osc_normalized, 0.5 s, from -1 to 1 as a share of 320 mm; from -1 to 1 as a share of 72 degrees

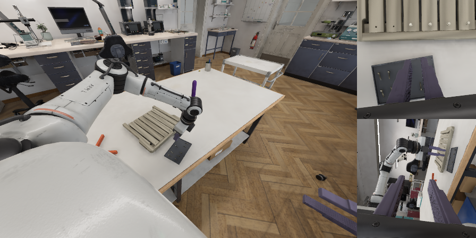R 433 -177 979, 0 100 0, 1 0 -100, 46. L 467 324 819, -4 32 -95, 100 10 -1, 18. Base. Head 38 42. Camera 135 52 1344, 58 46 -67, 62 -78 0

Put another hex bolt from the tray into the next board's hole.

[0.000, 0.000, 0.000, 0.000, 0.000, 0.000, 0.28, 0.014, -0.165, -0.016, 0.370, 0.037, 0.014, 0.71, 0.000, 0.000, 0.000, 0.000, 0.000]
